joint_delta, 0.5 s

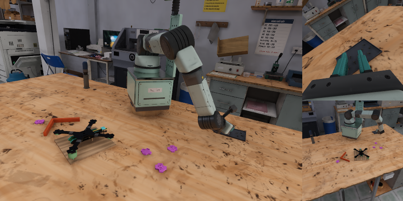R joints -88 78 26 92 -129 -50 -141, -322 345 811, -83 -38 -41, -33 92 -19, 30. Camera 286 953 1220, -29 -88 -37, -96 29 7

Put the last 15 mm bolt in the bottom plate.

R481531508454489482493500
